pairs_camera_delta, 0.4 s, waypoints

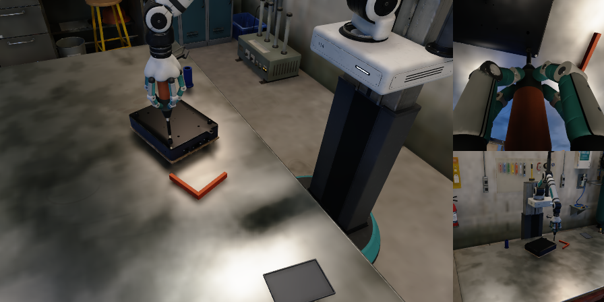R -183 -151 1009, -4 76 65, 1 65 -76, 30, tips 0 -22 146, 22 -7 145, 14 19 146, -14 19 146, -22 -7 146. Base. Camera 773, 2 -76 -65

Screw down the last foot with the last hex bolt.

position x=+0 y=-1 z=-1 rotation rx=-0.1 ry=+0.0 rz=+0.0 grip=-15 thumb thumb_x=-3 thumb_y=+22 thumb_z=-13 index index_x=-23 index_y=+7 index_z=-15 middle middle_x=-19 middle_y=-23 middle_z=-18 ring ring_x=+16 ring_y=-29 ring_z=-21 little little_x=+32 little_y=+13 little_z=-23 | base forward=+0 left=+0 turn_left=+0.0
